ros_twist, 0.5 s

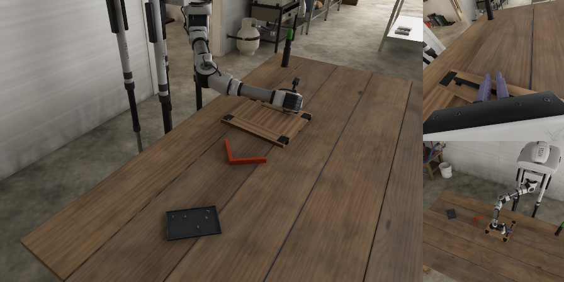R 744 -33 42, -38 80 -46, 90 43 0, 12. Base. Camera 1103 -1166 672, -44 66 -60, 83 56 0

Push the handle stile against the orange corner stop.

twist: {linear: {x: 0.005, y: 0.007, z: -0.004}, angular: {x: 0.04, y: 0.02, z: 0.11}}
gripper: {position: 0.012}
cmd_vel: {linear: {x: 0.000, y: 0.000}, angular: {z: 0.000}}
